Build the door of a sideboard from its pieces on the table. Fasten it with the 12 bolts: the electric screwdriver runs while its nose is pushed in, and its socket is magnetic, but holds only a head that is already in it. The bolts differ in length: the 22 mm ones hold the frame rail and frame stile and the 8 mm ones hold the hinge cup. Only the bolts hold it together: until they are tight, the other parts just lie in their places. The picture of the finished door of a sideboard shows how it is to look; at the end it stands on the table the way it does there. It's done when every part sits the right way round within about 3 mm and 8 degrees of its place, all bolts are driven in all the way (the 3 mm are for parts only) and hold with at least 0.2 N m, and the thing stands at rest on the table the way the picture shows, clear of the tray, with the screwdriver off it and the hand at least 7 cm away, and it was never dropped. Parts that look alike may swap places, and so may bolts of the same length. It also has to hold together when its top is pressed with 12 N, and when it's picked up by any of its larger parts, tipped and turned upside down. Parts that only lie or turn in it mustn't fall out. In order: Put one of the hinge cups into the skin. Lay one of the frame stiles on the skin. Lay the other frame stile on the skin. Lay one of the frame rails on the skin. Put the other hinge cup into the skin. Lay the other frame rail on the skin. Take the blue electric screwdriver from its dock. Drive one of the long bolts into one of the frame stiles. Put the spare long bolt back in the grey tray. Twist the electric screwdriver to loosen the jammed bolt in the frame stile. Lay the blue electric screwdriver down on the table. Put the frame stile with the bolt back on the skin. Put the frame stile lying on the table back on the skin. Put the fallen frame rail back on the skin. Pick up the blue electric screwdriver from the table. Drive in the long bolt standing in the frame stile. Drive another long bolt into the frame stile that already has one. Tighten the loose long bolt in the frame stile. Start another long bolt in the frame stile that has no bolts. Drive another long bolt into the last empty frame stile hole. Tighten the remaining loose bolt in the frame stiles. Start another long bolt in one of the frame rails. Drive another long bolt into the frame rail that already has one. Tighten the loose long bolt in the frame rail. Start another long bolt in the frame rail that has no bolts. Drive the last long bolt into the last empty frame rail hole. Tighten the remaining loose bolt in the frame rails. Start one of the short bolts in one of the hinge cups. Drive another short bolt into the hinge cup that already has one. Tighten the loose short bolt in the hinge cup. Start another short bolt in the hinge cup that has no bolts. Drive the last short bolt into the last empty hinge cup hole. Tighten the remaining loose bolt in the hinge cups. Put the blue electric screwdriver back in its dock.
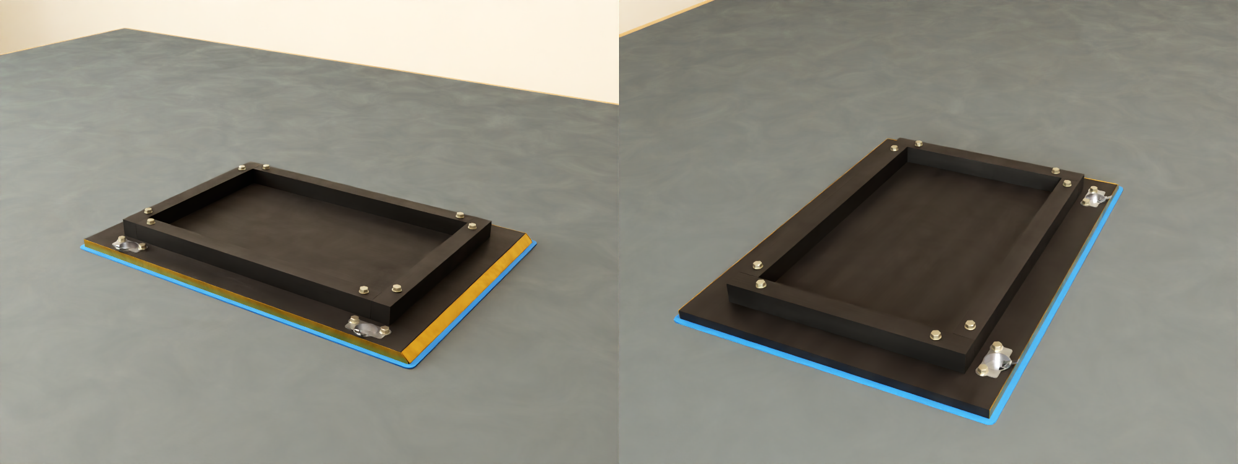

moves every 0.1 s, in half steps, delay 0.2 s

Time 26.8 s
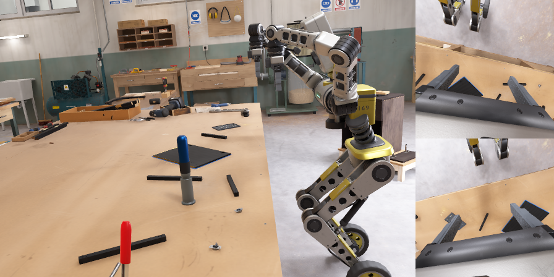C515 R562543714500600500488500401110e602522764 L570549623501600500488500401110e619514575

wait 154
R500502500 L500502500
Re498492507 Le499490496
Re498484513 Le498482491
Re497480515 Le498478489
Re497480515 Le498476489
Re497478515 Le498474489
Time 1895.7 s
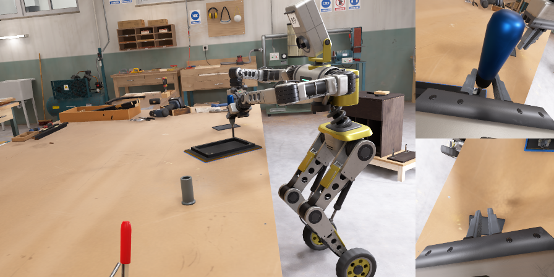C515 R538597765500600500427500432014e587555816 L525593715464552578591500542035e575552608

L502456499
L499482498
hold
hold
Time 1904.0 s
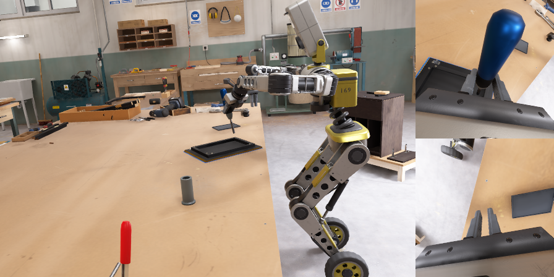C515 R565597795500600500409500459014e628556828 L519582696462569561582495558035e568541596

L471492393493470498500
L469492394494470500500
L469492394494470500500
L468488396494470500500
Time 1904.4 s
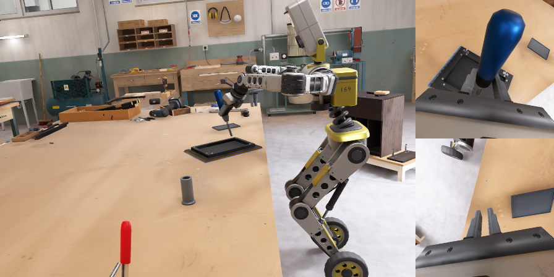C515 R565597795500600500409500459014e628555828 L514580676452572549569496572035e578540586

L468488396496470501500
L466488394497470503500
L465488393495470504500
L465488393495472504500
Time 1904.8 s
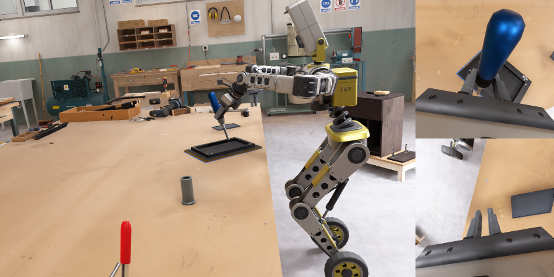C515 R565597795500600500409500459014e628555828 L506579651442575533549499587035e587542579

L467488391495470504500
L469488391497470505500e525500489
L472486392498470507500
L472486392498470507500
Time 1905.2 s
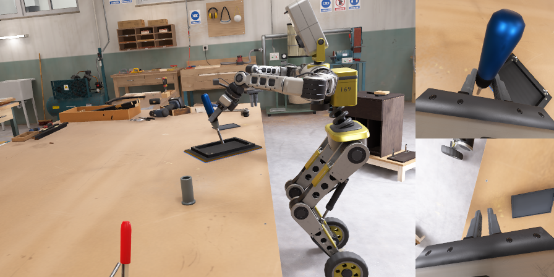C515 R565597795500600500409500459014e628555828 L499577627435574517529503596035e593544576

L472490392498470507500
L471490393498472507500
L471486393498472510500
L469486394498472510500
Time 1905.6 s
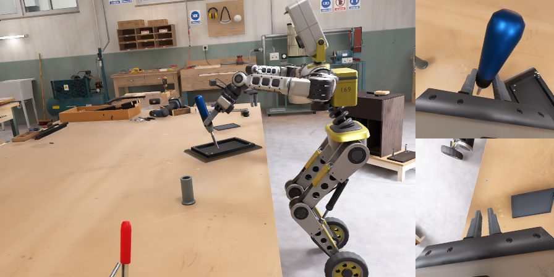C515 R565597795500600500409500459014e628555828 L493575604430571501507505600035e597545574

L469486394499472511500
L471484393498472513500
L474484393498472513500e490492506
L472486395498472513500
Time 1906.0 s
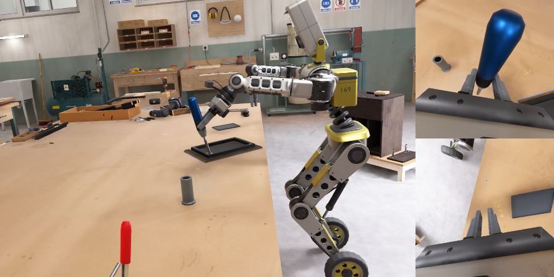C515 R565597795500600500409500459014e628555828 L486573581427567486486506599035e597545574

L471484396497472515500
L469486397497474515500
L470486399499474517500
L474484406500476516500
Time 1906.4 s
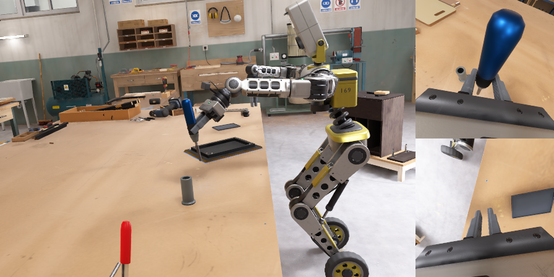C515 R565597795500600500409500459014e628556828 L481570561426561472468505595035e593544576

L479486418498480513500
L483488443498486510500
L488492471498492507500
L494496490
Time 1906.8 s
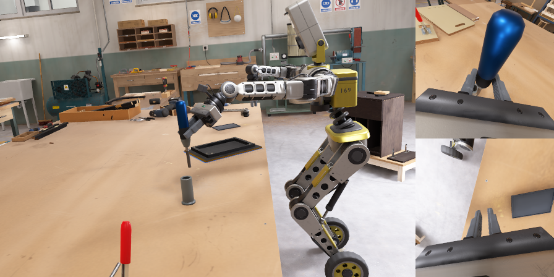C515 R565597795500600500409500459014e628556828 L475568537427552457449501586035e585544580

hold
hold
L500496503
hold
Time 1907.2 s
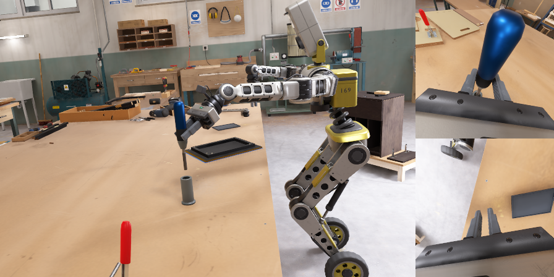C515 R565597795500600500409500459014e628556828 L473567533427550453446500584035e582545582

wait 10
L500500500
L500506500
L498516501
L500526500
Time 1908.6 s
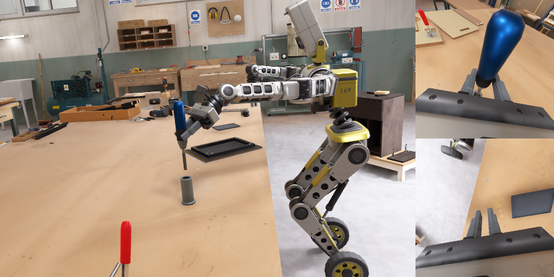C515 R565597795500600500409500459014e628556828 L473568533427550454446500584035e582545582

L500534500
L500536500
L500538500
L500540500
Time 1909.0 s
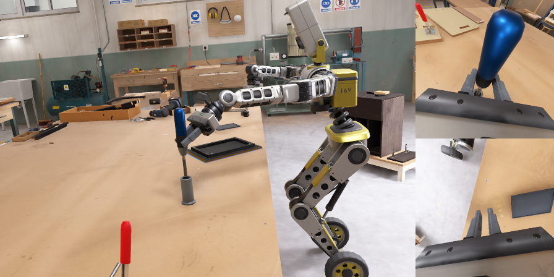C515 R565597795500600500409500459014e628556828 L473573533427550454446500584035e582547582

L502544499
L499546498
L499542498
L500534500e494506505
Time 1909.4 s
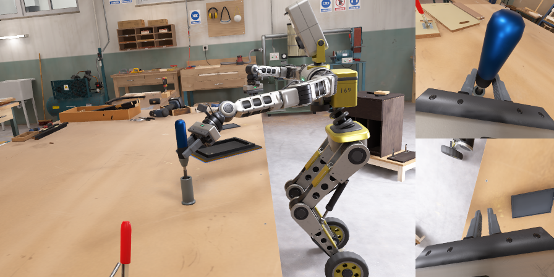C515 R565597795500600500409500459014e628556828 L473584533427550454446500584035e581550582

Re500498500 L503526500
L501518502e498502501
L501514502
L500504503
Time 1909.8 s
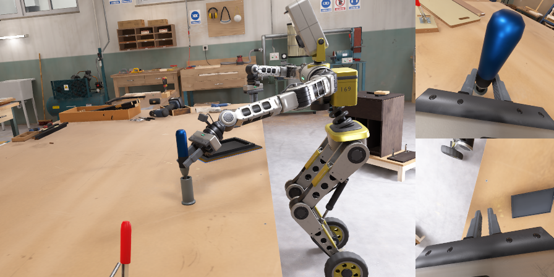C515 R565597795500600500409500459014e628554828 L473591533427550454446500584035e580552583

L503512500
L501512502
L501510502
L500504500
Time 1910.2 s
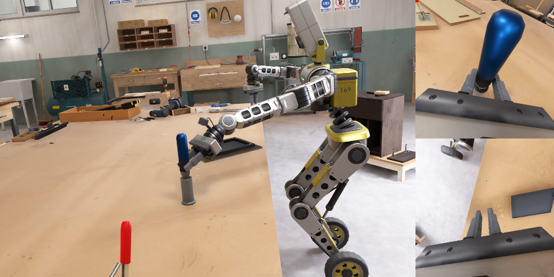C515 R565597795500600500409500459014e628555828 L473594533427550454446500584035e580553584

L500502500
hold
hold
hold
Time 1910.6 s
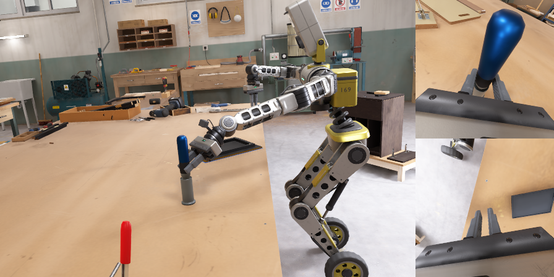C515 R565597795500600500409500459014e628555828 L473595533427550454446500584035e580554584

hold
L499502498500500500536
hold
hold
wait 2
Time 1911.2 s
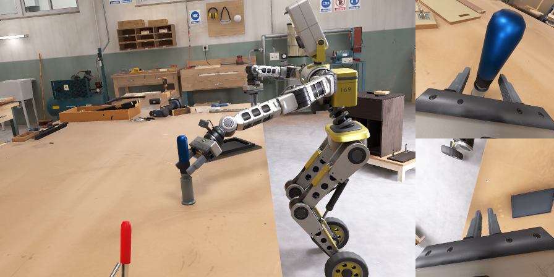C515 R565597795500600500409500459014e628555828 L473595533427549454446500584071e579554584

L507498505
L515496511
L531488518
L546482526
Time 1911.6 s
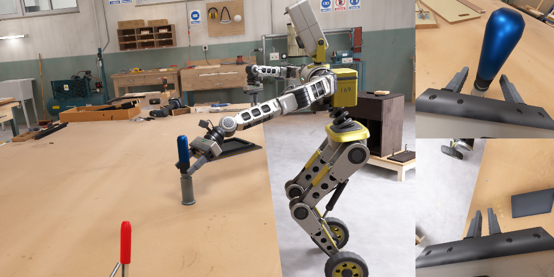C515 R565597795500600500409500459014e628555828 L473595533427550454446500584071e580554583

L559478534
L565478542
L562480541
L557482538
